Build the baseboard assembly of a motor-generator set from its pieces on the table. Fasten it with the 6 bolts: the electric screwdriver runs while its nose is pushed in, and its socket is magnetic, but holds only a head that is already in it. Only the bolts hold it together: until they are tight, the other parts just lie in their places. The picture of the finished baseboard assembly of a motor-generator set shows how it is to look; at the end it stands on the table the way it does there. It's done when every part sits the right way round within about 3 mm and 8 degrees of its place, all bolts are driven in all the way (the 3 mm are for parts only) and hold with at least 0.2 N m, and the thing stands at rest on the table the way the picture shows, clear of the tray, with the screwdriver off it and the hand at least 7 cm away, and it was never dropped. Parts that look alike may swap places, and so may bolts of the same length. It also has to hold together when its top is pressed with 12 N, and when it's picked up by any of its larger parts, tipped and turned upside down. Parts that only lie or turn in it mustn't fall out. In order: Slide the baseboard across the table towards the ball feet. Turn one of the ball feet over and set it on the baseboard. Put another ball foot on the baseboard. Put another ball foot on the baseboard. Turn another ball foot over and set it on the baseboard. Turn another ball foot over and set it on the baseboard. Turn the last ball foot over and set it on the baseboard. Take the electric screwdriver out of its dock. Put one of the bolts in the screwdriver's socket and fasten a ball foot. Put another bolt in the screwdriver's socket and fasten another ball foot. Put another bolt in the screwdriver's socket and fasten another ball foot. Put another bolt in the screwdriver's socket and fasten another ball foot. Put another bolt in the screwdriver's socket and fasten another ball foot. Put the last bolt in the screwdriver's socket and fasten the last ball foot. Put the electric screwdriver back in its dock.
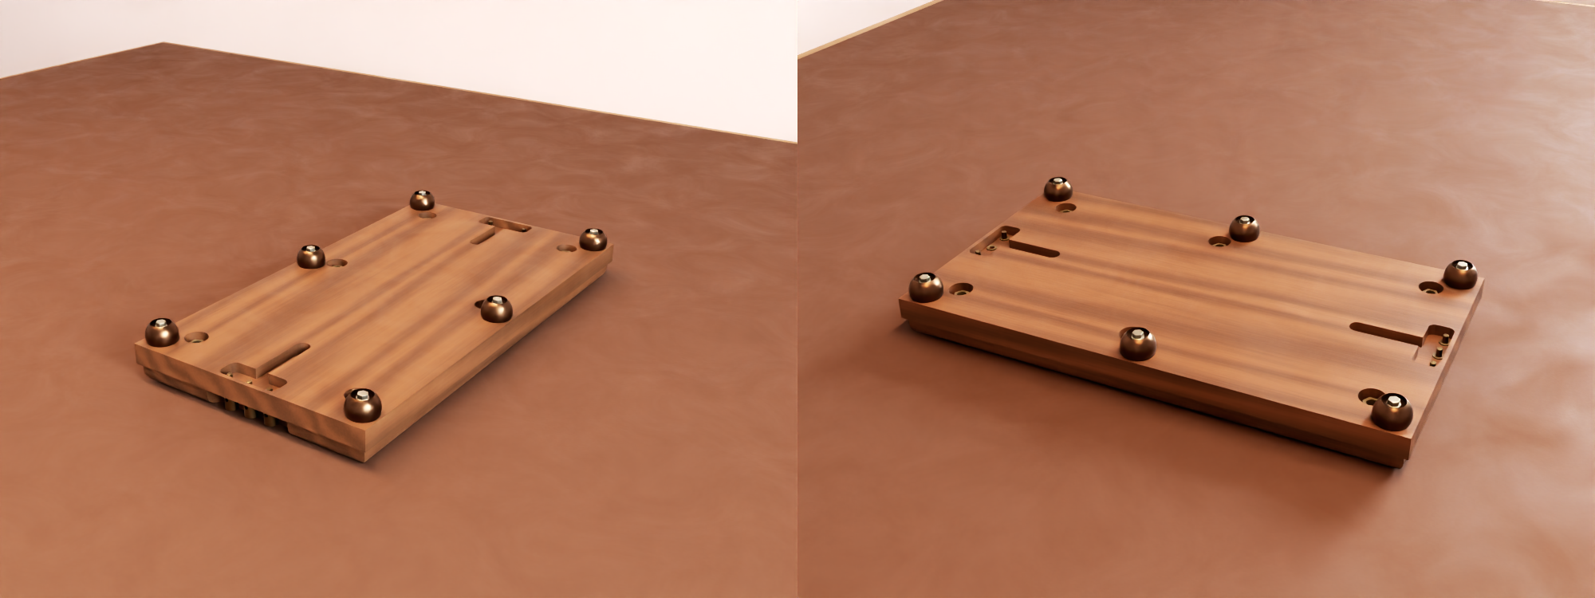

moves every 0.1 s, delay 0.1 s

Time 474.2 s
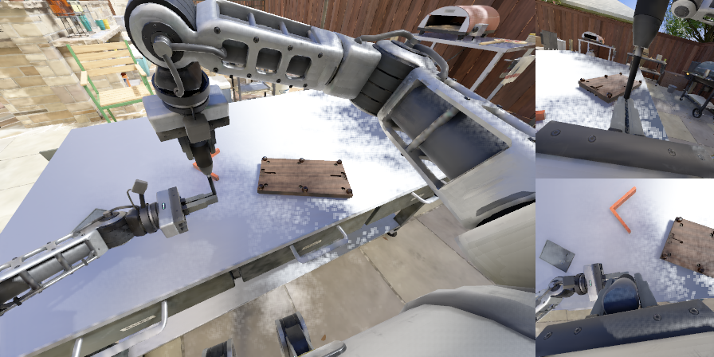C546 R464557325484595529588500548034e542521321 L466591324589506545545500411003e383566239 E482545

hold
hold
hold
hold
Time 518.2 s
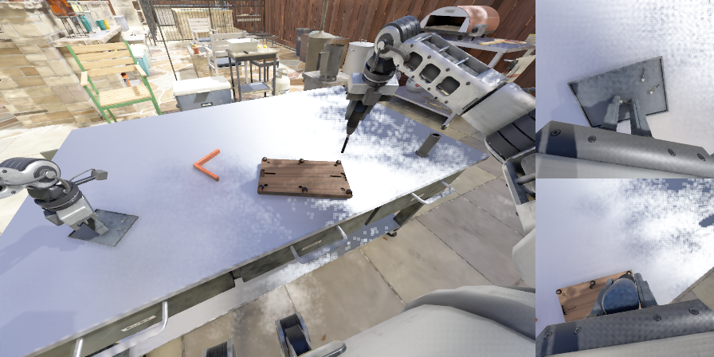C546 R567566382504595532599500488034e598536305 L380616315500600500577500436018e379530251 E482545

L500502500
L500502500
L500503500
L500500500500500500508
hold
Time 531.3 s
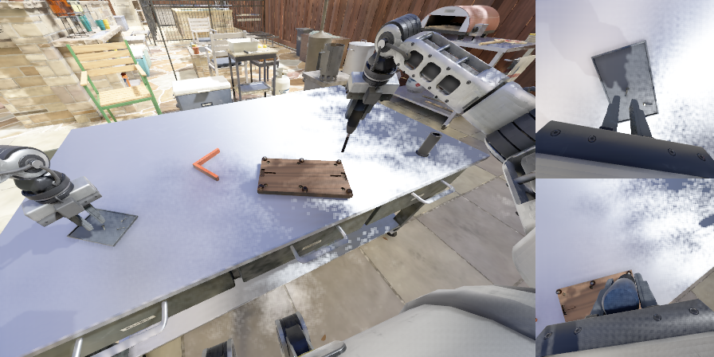C546 R567565382504595532599500488034e598536305 L382609315500600500564500577018e378524249 E482545

L500503500
L500502500500501500500
L500503501500502500500
L500504501
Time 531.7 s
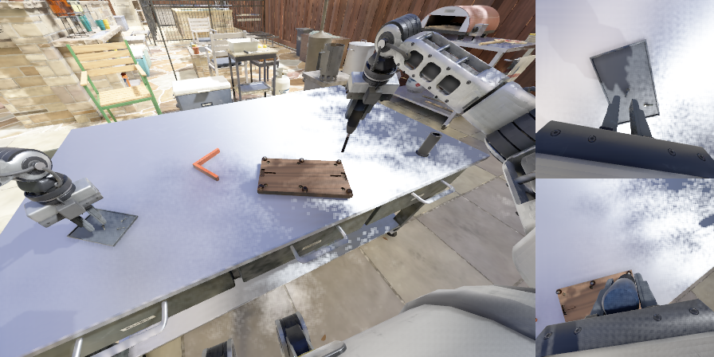C546 R567565382504595532599500488034e598536305 L382610315500600500566500575018e378524250 E482545

L501505500500502500500
L501505500
L500505500500502500500
L499504500
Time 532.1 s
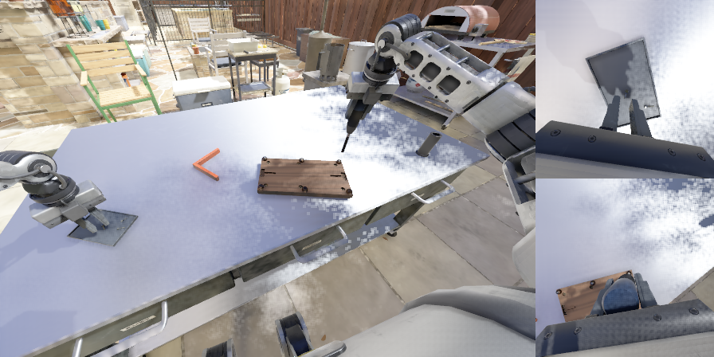C546 R567565382504595532599500488034e598536305 L382612315500600500568500573018e379526250 E482545

L500504501500501500500
L501505501
L501506500
L500505499
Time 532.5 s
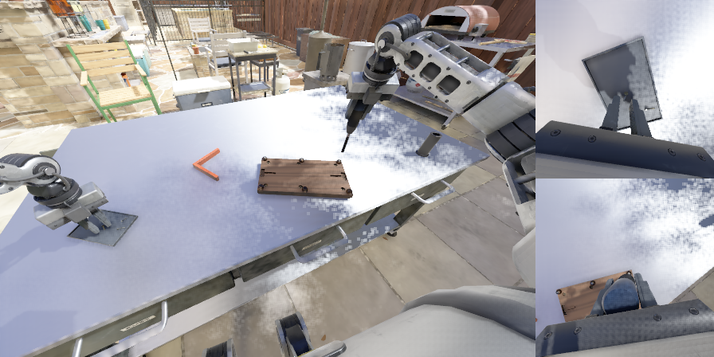C546 R567565382504595532599500488034e598536305 L382615315500600500569500573018e379527251 E482545

L499505500
L499505500
L500504500
L500503500
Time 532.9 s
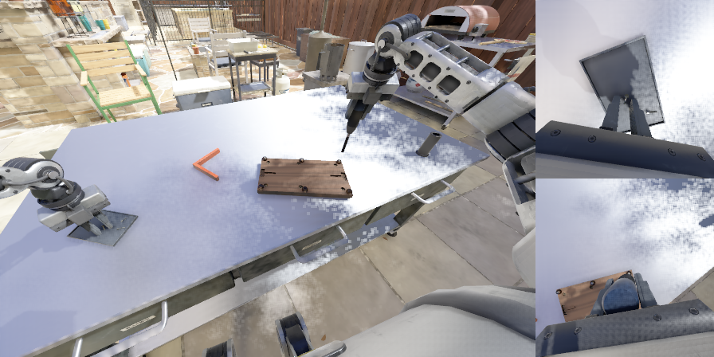C546 R567565382504595532599500488034e598536305 L382616315500600500569500573018e379528251 E482545

L500500500
hold
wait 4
L500500500500500500497
hold
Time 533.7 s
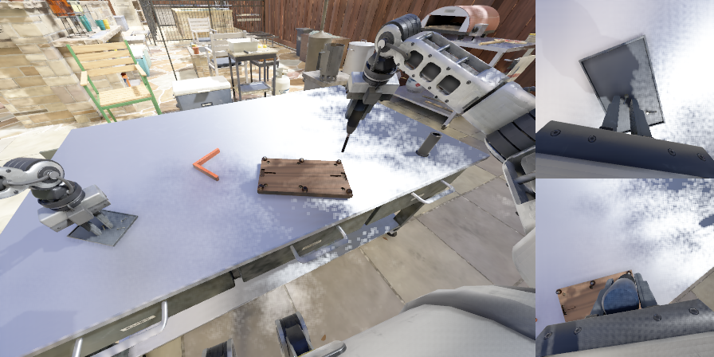C546 R567565382504595532599500488034e598536305 L382616315500600500569500573018e379528252 E482545

L500500500500500500497
hold
L500500500500500500497
hold
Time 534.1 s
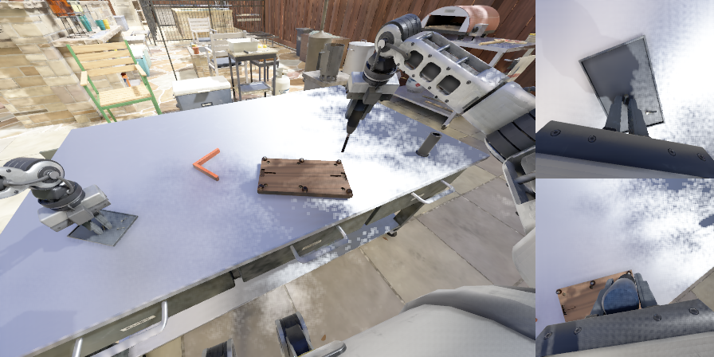C546 R567565382504595532599500488034e598536305 L382616315500600500569500573008e379528252 E482545

L500500500500500500497
hold
hold
hold
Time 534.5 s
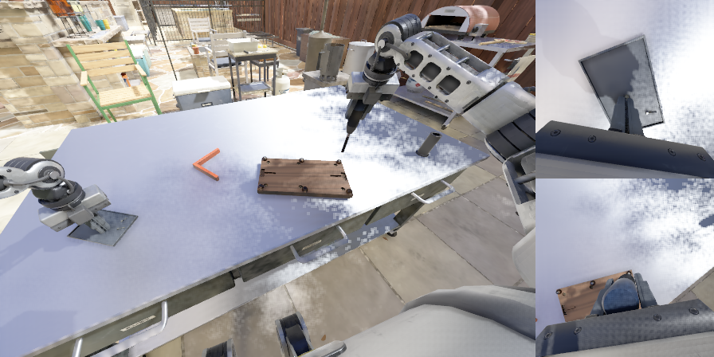C546 R567565382504595532599500488034e598536305 L382616315500600500569500573002e379528252 E482545

hold
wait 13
R499499499 L500499499
R496497497500499500500 L500495499
R490495494500498500500 L502490499501502499500
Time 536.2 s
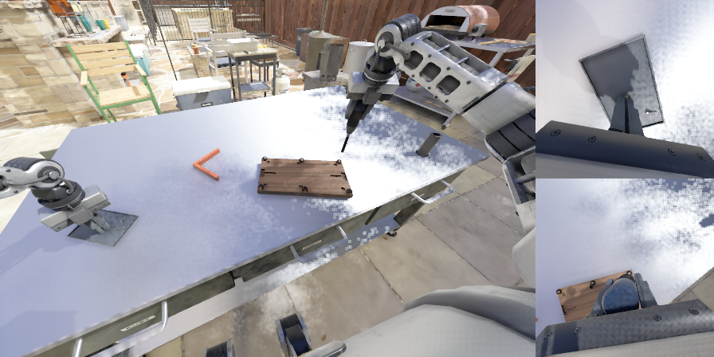C546 R566565382504595532599500488034e598536305 L382616315500600500569500573002e379527251 E482545

R480491489500496500500 L509483502503507496500
R470488483499495500500 L518477504505512492500
R463487478499494500500 L529480503508518488500
R459487475500493500500 L537485503511522486500
